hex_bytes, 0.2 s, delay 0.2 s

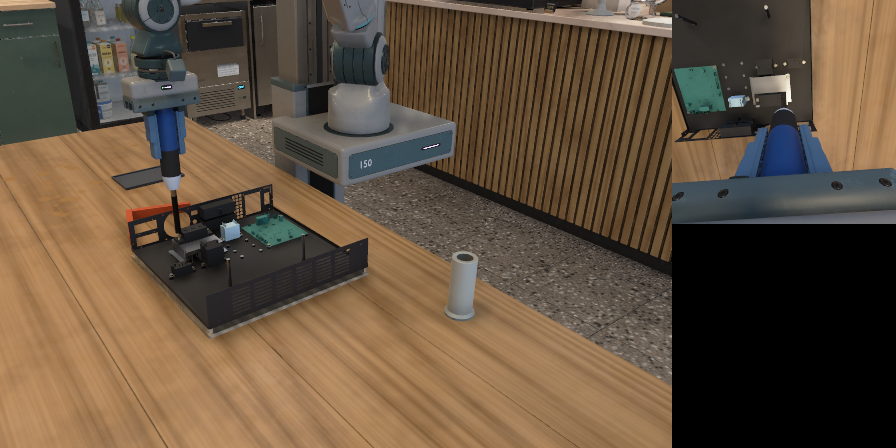R -280 326 966, 0 100 -1, -79 -1 -61, 32. Base. Camera 1304, 0 43 90, 100 0 0

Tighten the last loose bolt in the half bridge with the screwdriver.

7FA801826800800800CCA800800800
